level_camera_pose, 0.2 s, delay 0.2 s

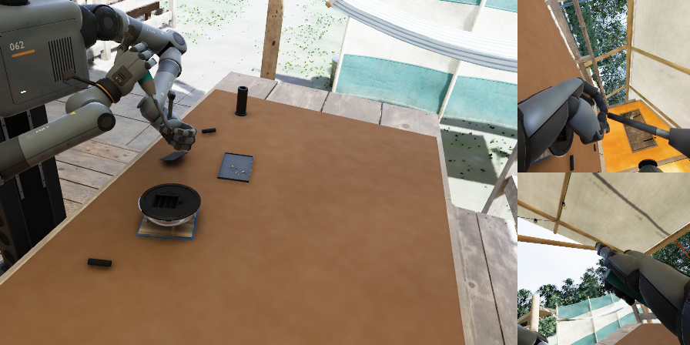R -257 368 1070, 26 1 97, 63 -76 -16, 0, tips 71 93 78, 24 40 87, 6 34 80, -12 30 73. L -171 514 929, -29 -40 -87, -92 -13 37, 0, tips 18 -40 106, 24 -52 109, 6 -45 65, -13 -42 58. Base. Camera 1478, 6 55 83, 99 -10 0
R436592518526501597563424484000t500500500i500500500m500500500r500500500 L457628482471460413408487537000t500500500i500500500m500500500r500500500 B500500500

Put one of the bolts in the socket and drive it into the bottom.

Rt495502501i500499492m500501492r500500495 L457629482t500501501i500502499m500501504r500501503
